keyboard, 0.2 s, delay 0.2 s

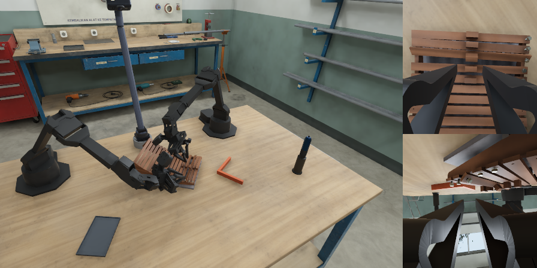R -57 675 711, 71 39 58, -63 0 77, 14. L -48 666 817, 34 94 -8, -20 -1 -98, 30. Camera 751, 2 54 84, 100 -4 0

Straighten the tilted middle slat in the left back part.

L> f1
